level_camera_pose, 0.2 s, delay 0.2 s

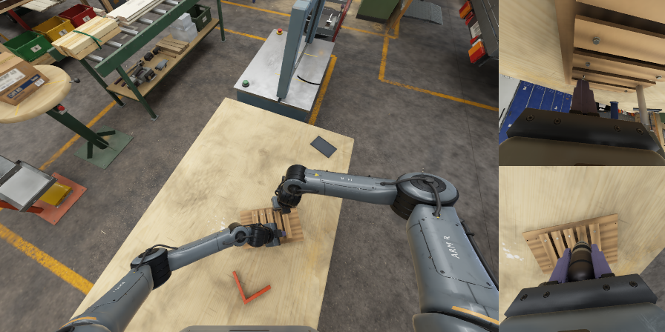R 143 773 164, 1 100 0, 99 -1 12, 35. L 160 871 56, 64 76 8, -12 0 99, 0. Base. Head 0 64. Camera 929, 0 90 44, 100 0 0
R536693291501600500599499512035 L540718264564576508488500599000 B500500500 E500500

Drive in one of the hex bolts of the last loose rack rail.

R536695291501600501599499512000 L539719264563577508488500599000 E501500
